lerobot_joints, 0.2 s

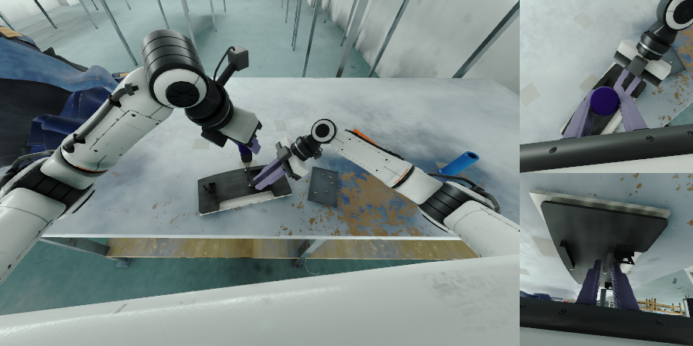R joints 45 34 -55 87 93 -70 117, 460 -38 34, -10 70 -71, -99 -13 1, 20. L joints 65 18 -56 115 55 -101 41, 464 -11 211, 39 -30 -87, -60 -80 0, 37. Torso joints 329. Base. Head -6 54. Camera 143 -8 528, 58 -6 -81, -10 -99 0
{"right_j1.pos": 45.1, "right_j2.pos": 34.1, "right_j3.pos": -55.0, "right_j4.pos": 87.0, "right_j5.pos": 93.3, "right_j6.pos": -69.9, "right_j7.pos": 116.9, "right_grip.pos": 16, "left_j1.pos": 65.5, "left_j2.pos": 17.7, "left_j3.pos": -55.8, "left_j4.pos": 115.2, "left_j5.pos": 54.7, "left_j6.pos": -101.2, "left_j7.pos": 41.0, "left_grip.pos": 29, "t1.pos": 329.1, "forward.pos": 0.0, "left.pos": 0.0, "turn_left.pos": 0.0, "pan.pos": -6.0, "tilt.pos": 54.0}

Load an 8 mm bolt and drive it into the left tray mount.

{"right_j1.pos": 45.0, "right_j2.pos": 34.2, "right_j3.pos": -55.0, "right_j4.pos": 87.1, "right_j5.pos": 93.2, "right_j6.pos": -69.8, "right_j7.pos": 116.9, "right_grip.pos": 15, "left_j1.pos": 65.5, "left_j2.pos": 17.7, "left_j3.pos": -55.7, "left_j4.pos": 115.3, "left_j5.pos": 54.8, "left_j6.pos": -101.3, "left_j7.pos": 41.0, "left_grip.pos": 1, "t1.pos": 329.2, "forward.pos": 0.0, "left.pos": 0.0, "turn_left.pos": 0.0, "pan.pos": -6.0, "tilt.pos": 54.0}
